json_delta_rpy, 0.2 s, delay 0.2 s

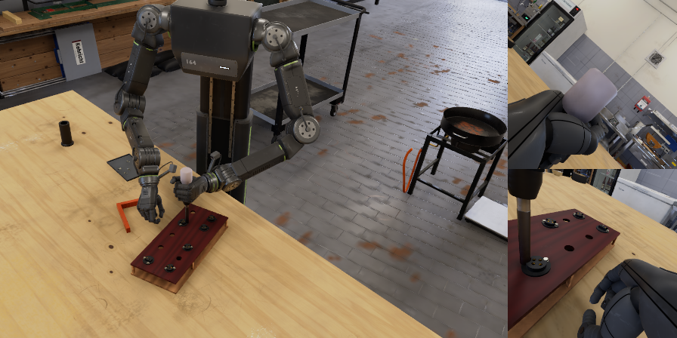R 496 -35 786, 0 37 -93, 100 0 0, 2, tips 14 29 90, 15 50 91, 5 37 62, -8 34 56, -18 33 50. L 513 3 951, 25 -97 5, -96 -26 -13, 0, tips 29 -53 87, 17 -30 59, 4 -29 59, -7 -26 55, -18 -25 53. Base. Camera 1541 431 1787, -81 -14 -57, -22 97 8

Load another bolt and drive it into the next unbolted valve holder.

{"left": {"position": {"x": 1.5, "y": 0.9, "z": 2.0}, "rotation": {"roll": 0.3, "pitch": 0.0, "yaw": 1.3}}}
